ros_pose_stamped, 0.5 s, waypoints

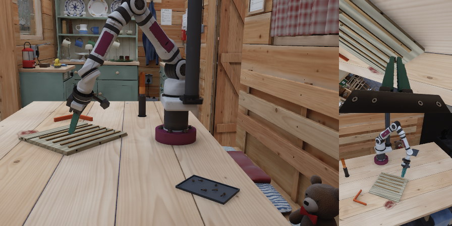R 395 107 838, 32 -37 -87, 23 92 -31, 6. Camera 188 1221 1149, -13 -97 -22, -99 12 2
pose: {position: {x: 0.3949, y: 0.1074, z: 0.8376}, orientation: {x: 0.084, y: 0.964, z: -0.177, w: 0.182}}
gripper: {position: 0.0060}

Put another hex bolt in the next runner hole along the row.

pose: {position: {x: 0.3961, y: 0.0321, z: 0.8346}, orientation: {x: 0.375, y: 0.892, z: -0.184, w: 0.172}}
gripper: {position: 0.0000}
